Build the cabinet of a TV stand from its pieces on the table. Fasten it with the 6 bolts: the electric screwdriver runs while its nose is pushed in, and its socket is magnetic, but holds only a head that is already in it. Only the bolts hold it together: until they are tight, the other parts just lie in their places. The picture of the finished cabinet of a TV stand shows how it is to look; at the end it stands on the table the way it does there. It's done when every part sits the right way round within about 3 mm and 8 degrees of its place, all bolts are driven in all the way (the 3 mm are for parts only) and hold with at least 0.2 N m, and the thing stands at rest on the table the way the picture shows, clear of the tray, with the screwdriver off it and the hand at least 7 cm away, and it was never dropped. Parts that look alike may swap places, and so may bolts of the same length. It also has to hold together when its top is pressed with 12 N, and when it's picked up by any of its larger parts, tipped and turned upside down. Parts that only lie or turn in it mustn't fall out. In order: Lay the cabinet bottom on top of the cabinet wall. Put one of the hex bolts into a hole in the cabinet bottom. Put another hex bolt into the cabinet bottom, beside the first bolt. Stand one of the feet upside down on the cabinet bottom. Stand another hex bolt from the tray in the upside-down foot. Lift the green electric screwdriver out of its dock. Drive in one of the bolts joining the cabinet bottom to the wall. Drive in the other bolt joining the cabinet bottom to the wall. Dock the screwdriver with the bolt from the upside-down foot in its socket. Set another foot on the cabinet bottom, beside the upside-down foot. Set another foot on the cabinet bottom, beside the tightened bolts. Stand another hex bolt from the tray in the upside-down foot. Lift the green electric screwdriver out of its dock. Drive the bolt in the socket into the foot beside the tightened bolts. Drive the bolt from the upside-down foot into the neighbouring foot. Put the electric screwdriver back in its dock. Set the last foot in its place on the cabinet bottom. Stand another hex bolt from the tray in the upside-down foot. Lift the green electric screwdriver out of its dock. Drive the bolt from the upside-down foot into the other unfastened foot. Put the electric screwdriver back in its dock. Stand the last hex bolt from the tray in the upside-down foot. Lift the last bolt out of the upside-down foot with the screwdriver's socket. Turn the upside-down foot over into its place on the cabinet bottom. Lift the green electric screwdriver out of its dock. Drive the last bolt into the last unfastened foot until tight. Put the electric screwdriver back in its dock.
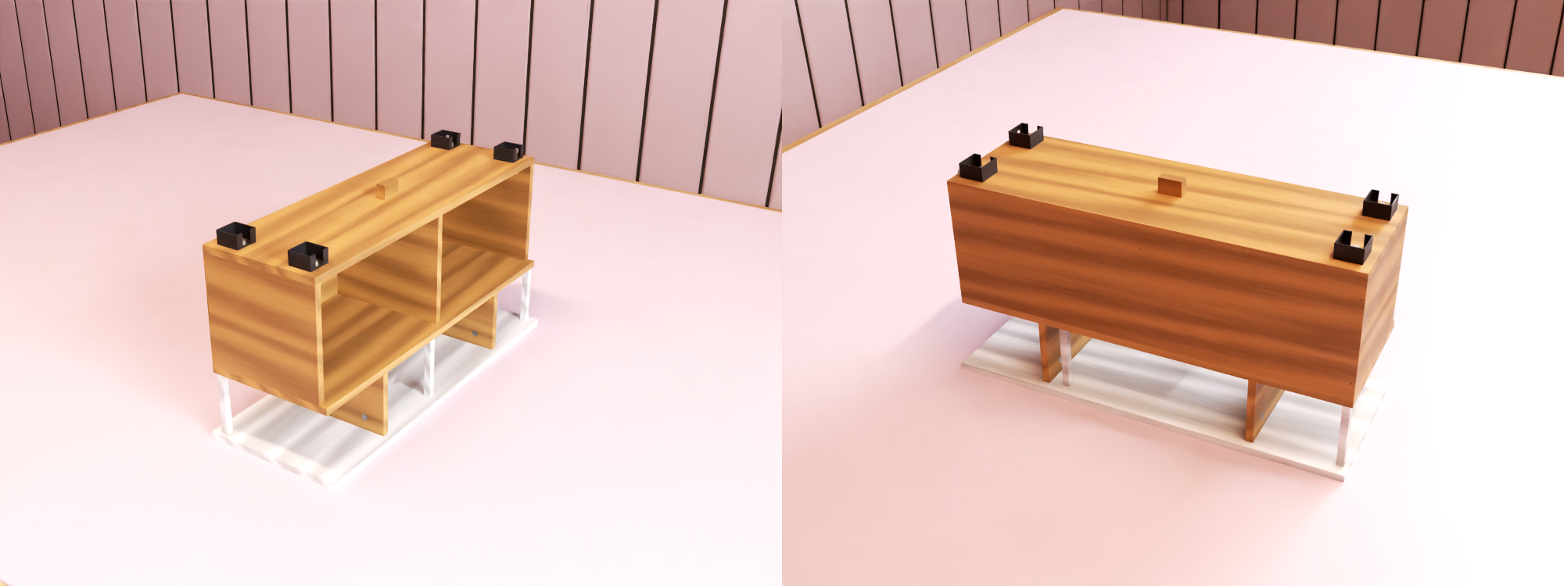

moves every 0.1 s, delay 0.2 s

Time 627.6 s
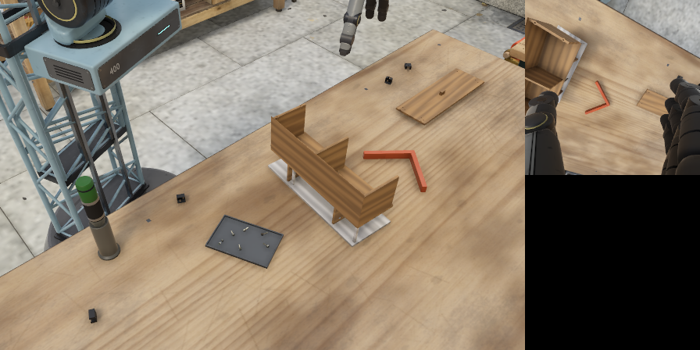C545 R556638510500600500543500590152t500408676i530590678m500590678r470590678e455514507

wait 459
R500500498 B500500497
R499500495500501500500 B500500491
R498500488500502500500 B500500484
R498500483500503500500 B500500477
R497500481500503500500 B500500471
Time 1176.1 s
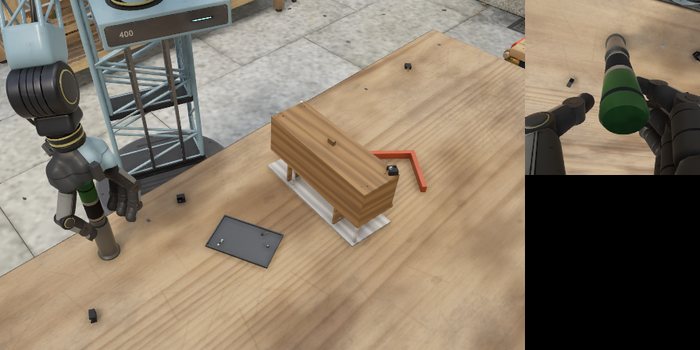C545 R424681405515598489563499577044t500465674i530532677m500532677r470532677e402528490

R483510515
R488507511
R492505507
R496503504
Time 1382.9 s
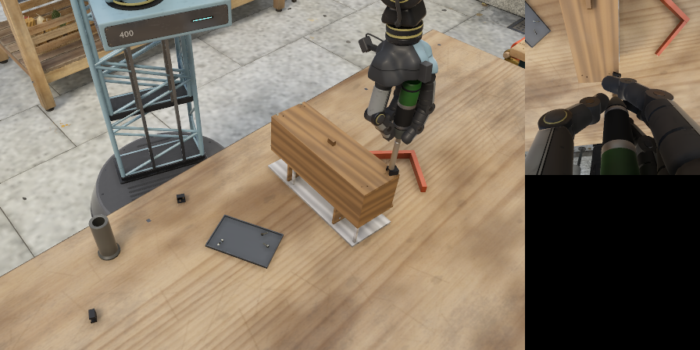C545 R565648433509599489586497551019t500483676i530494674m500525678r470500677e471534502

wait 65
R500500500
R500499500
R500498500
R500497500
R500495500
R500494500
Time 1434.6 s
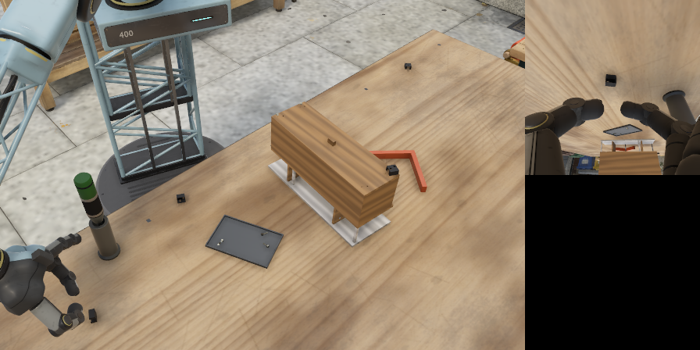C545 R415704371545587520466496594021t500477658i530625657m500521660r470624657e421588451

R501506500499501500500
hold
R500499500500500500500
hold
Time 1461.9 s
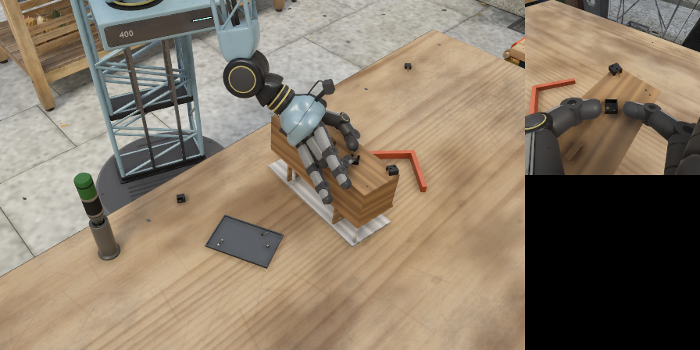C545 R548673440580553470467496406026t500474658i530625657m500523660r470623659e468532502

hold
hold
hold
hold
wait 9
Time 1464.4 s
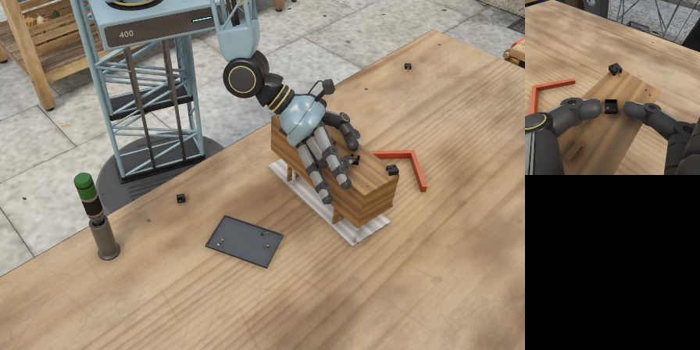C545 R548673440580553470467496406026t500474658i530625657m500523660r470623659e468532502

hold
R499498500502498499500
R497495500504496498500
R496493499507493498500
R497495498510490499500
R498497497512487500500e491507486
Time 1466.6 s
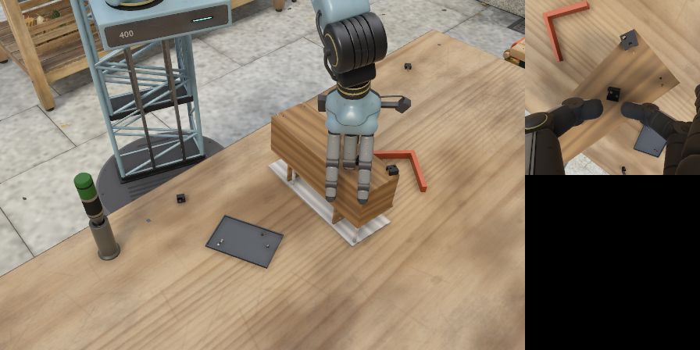C545 R548671440507599508478509403022t500476658i530616664m500521659r470619662e496541521

R501509501t500501500i500509493m500500501r500506495
R500509500
hold
hold
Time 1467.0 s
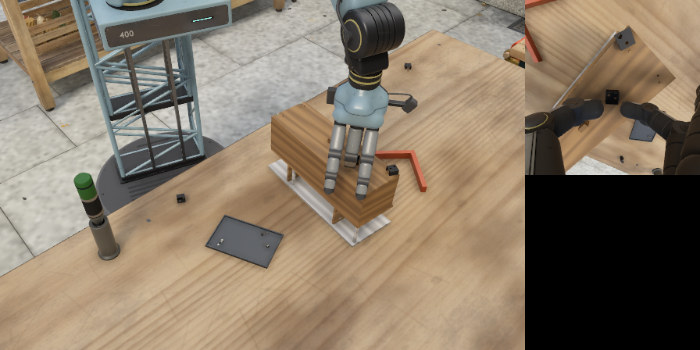C545 R548674440500600497474497403021t500476658i530623659m500521660r470623658e501542527

hold
hold
hold
hold
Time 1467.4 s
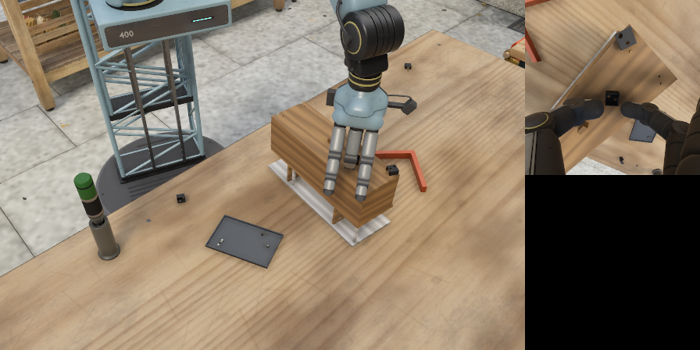C545 R548674440500600497475497403021t500477658i530623658m500521660r470625657e501542528

hold
hold
hold
hold
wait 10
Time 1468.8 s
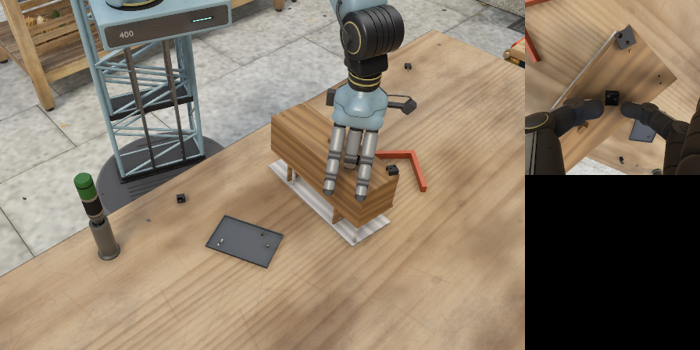C545 R548674440500600497475497403021t500477658i530623658m500521660r470625657e501542528

hold
hold
hold
hold
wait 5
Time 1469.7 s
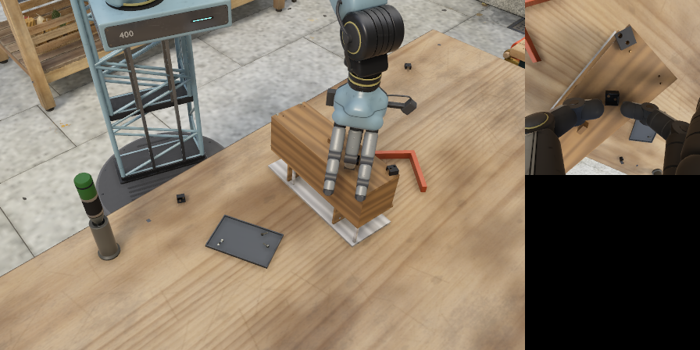C545 R548674440500600497475497403021t500477658i530623658m500521660r470625657e501542528

hold
hold
hold
hold
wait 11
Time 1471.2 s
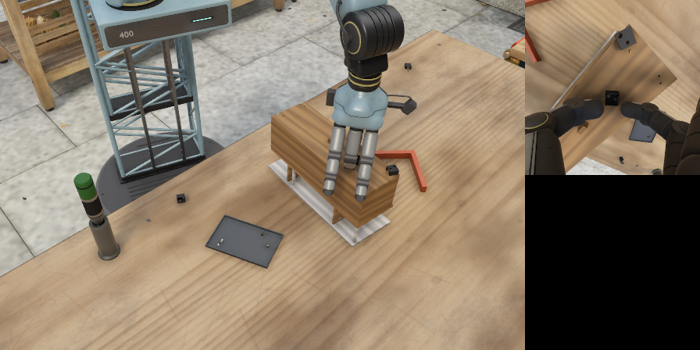C545 R548674440500600497475497403021t500477658i530623658m500521660r470625657e501542528

hold
hold
hold
hold
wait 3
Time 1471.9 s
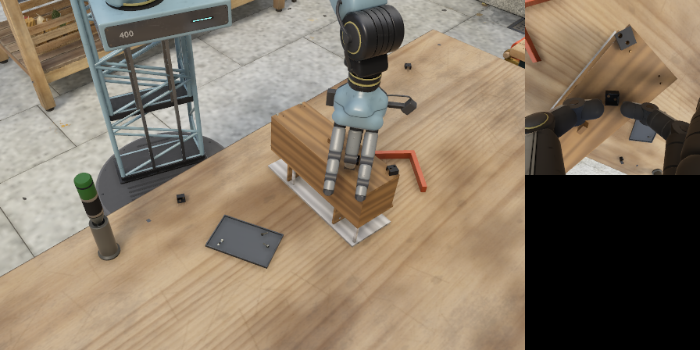C545 R548674440500600497475497403021t500477658i530623658m500521660r470625657e501542528

hold
hold
hold
hold
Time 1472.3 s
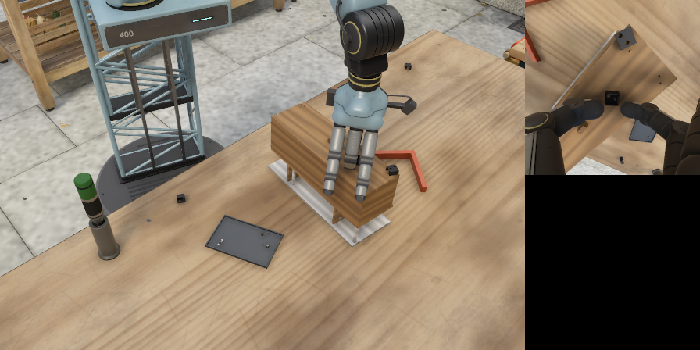C545 R548674440500600497475497403021t500477658i530623658m500521660r470625657e501542528

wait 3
R500500500
R500501500
R501502499500501500500
R501504499
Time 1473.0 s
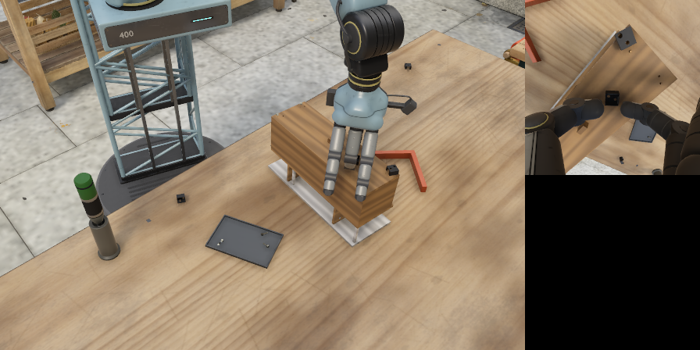C545 R548674440500600497475497403021t500477658i530623658m500521660r470625657e501542528

R500504499
R499504500
R499503500
R500503501
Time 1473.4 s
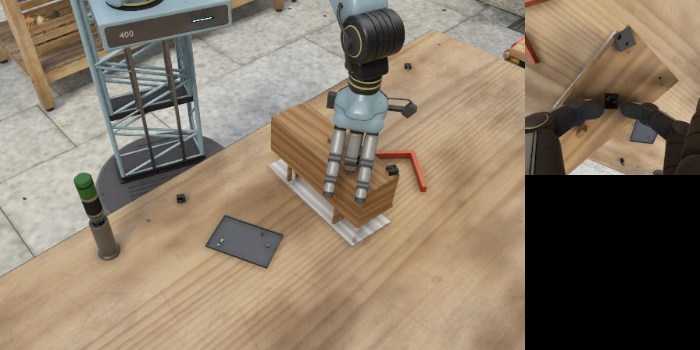C545 R548676440500600497474497404021t500477658i530623658m500521660r470625657e502543527

R500503500
R500503500
R499502500
R500500500
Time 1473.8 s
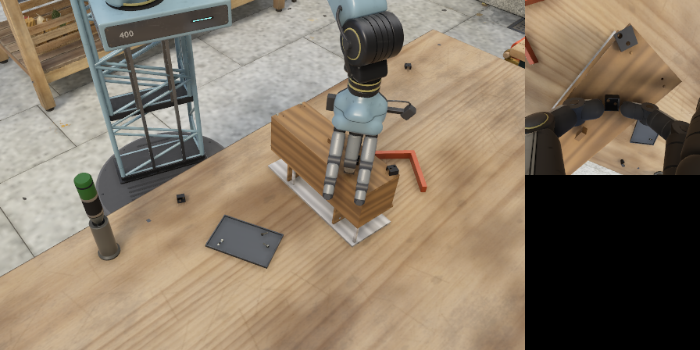C545 R548677440500600497474497404021t500477658i530623658m500521660r470625657e502544527

hold
hold
hold
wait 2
Rt500501501m500498500
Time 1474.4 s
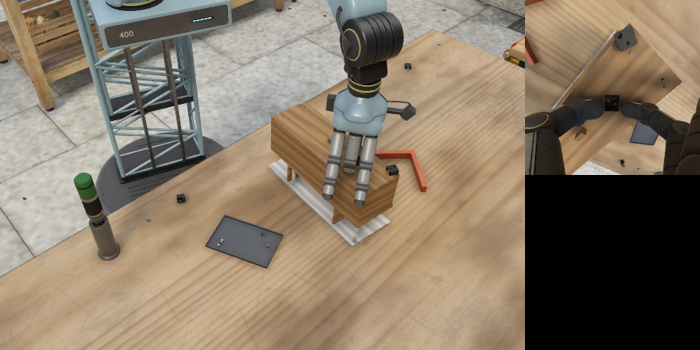C545 R548677440500600497474497404021t500477658i530623658m500521660r470625657e502544527

Rt500504500m500496500
Rt500501500i500500499m500498499r500499501
Rt500501499i500499501m500498499r500497503
Rt500501500i500498502m500498499r500496503
R500499500r500496503
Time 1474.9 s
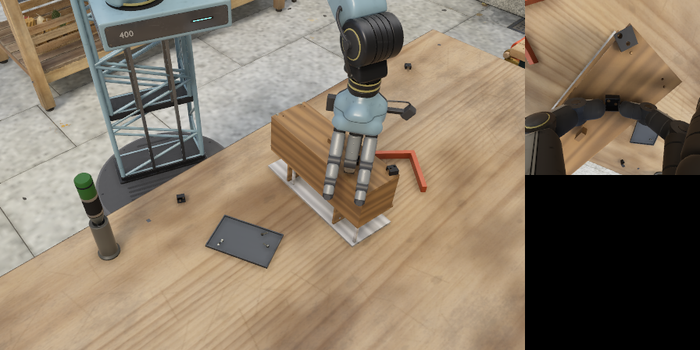C545 R548677440500600497474497404017t500478658i530622660m500519660r470624657e502544527

R500497500t500501500i500499500
R500495500i500499501r500495503
R500493500r500496503
R500494500i500497503
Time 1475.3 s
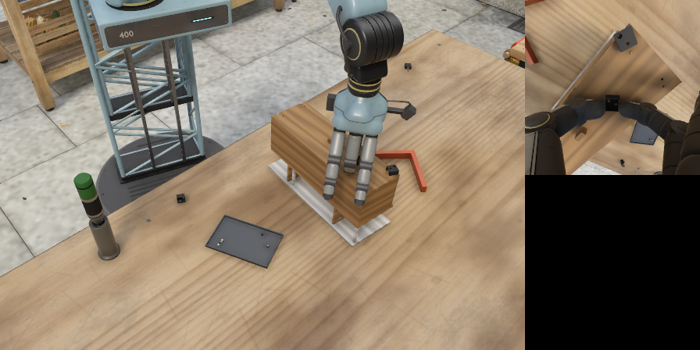C545 R548676440500600497474497404017t500478658i530619662m500518660r470620661e502543527

Ri500499501
Rr500499501
hold
hold
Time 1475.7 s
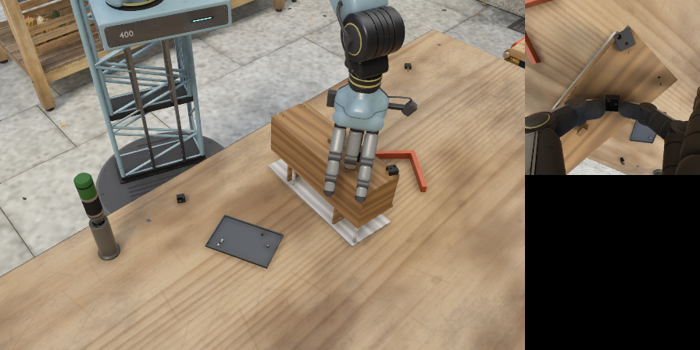C545 R549674440500600497474497404017t500478658i530619662m500518660r470616664e501543527

hold
hold
hold
hold
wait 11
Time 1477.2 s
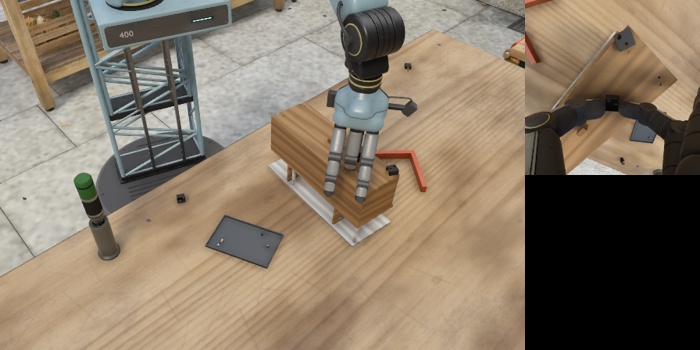C545 R549674440500600497474497404017t500478658i530619662m500518660r470615664e501543527

Rt500502499
hold
hold
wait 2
R500496499
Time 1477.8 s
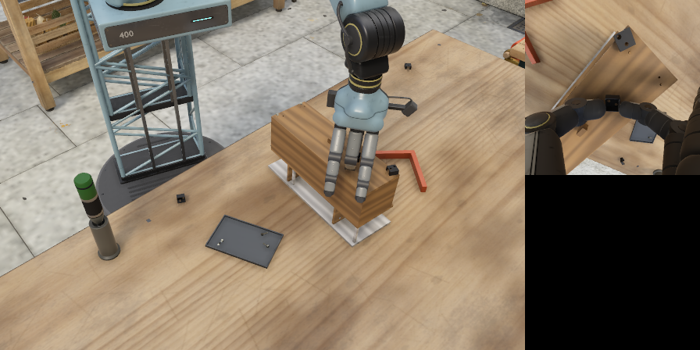C545 R549674440500600497474497404016t500479658i530619662m500518660r470615664e501543527

R500492498500501500500
R501490494500505500500
R501492490500510499500
R502495486501515499500
R502497485501517499500
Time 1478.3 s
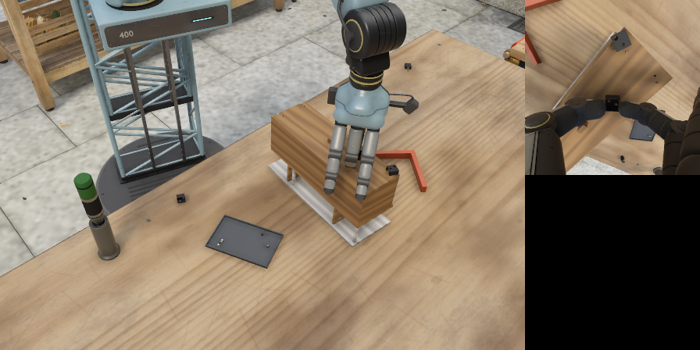C545 R549671438500600497469497405016t500479658i530619662m500518660r470615664e501543527

R503499484500518499500
R504499485500518499500
R503501485500518499500
R503501484501518499500
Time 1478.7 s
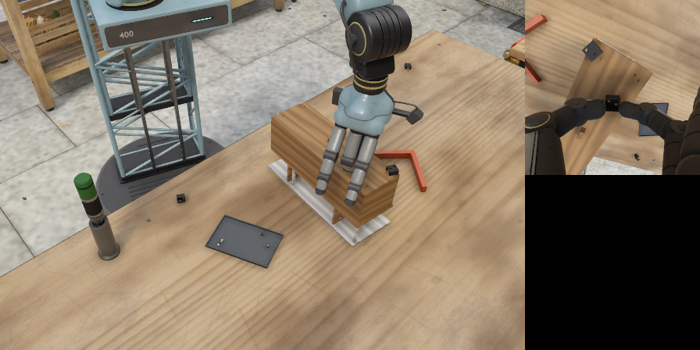C545 R550670432501600497447498415016t500479658i530619662m500518660r470615664e504547524

R502503485501518499500
R502503486500517499500
R502505488500514499500
R502507490500510499500
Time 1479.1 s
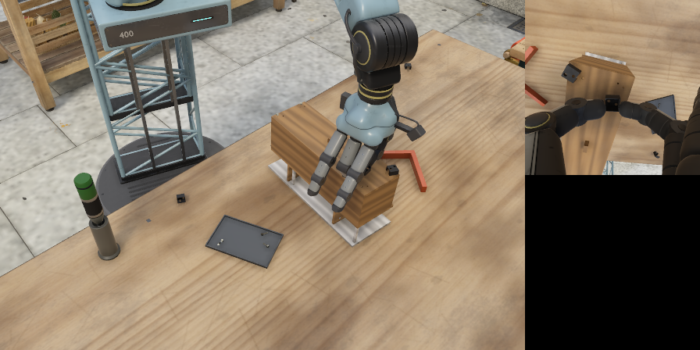C545 R551671427501600499429500429016t500479658i530619662m500518660r470615664e506551522

R502509493500505500500
R501509497500502500500
R500507500
hold
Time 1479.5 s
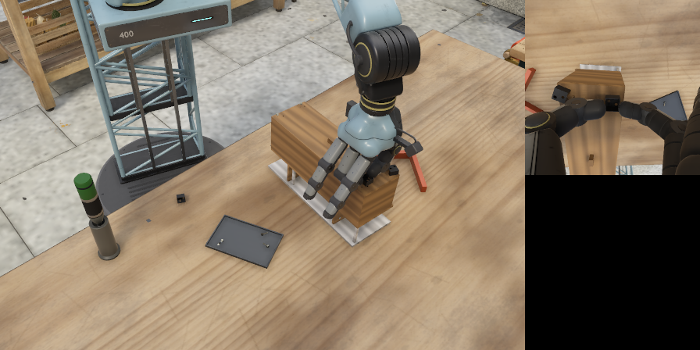C545 R552674422501600498419500441016t500479658i530619662m500518660r470615664e508556519

R499500500
hold
hold
hold
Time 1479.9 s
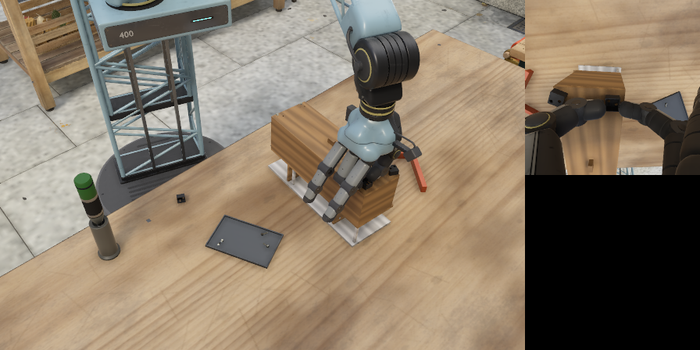C545 R552676422502600498419500442016t500479658i530619662m500518660r470615664e508556519

hold
hold
hold
hold
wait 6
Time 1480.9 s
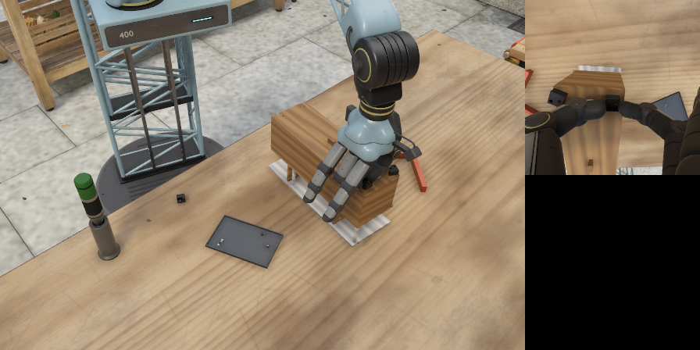C545 R552676422502600498419500441016t500479658i530619662m500518660r470615664e508556519

hold
hold
hold
hold
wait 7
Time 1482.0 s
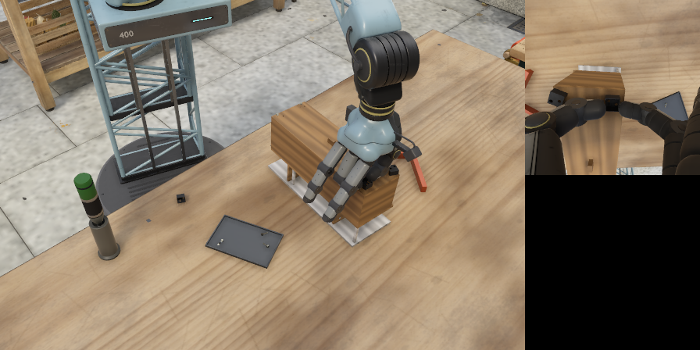C545 R552676422502600498419500441016t500479658i530619662m500518660r470615664e508556519

hold
hold
hold
hold
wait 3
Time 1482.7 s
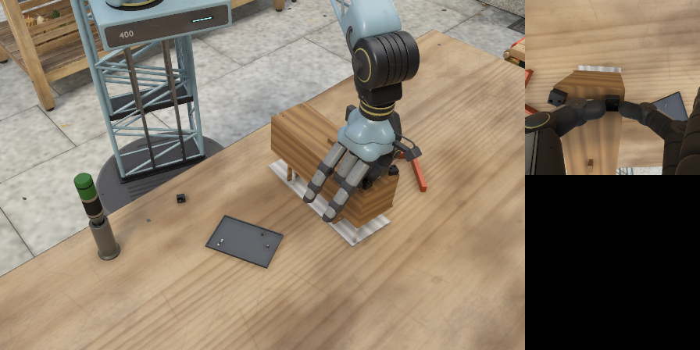C545 R552676422502600498419500441016t500479658i530619662m500518660r470615664e508556519

hold
hold
hold
hold
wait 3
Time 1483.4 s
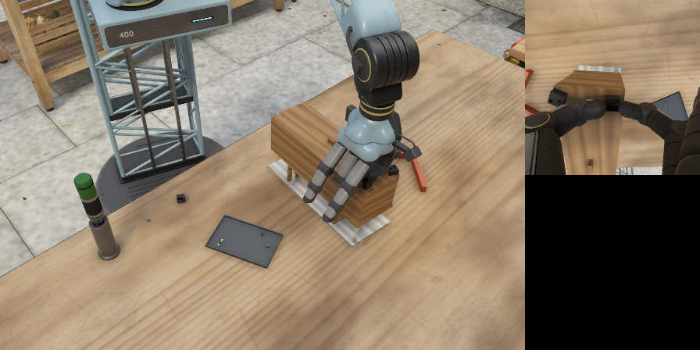C545 R552676422502600498419500441016t500479658i530619662m500518660r470615664e508556519

hold
hold
hold
hold
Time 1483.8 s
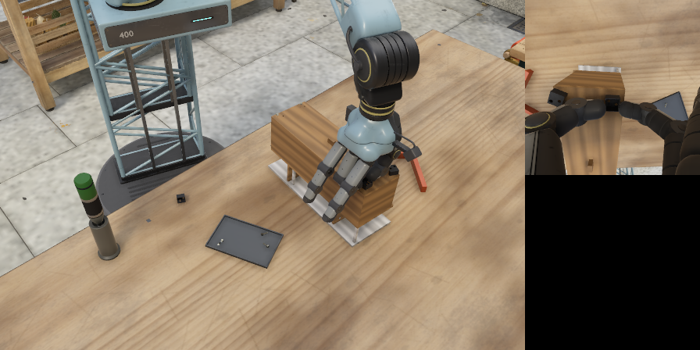C545 R552676422502600498419500441016t500479658i530619662m500518660r470615664e508556519

hold
hold
hold
hold
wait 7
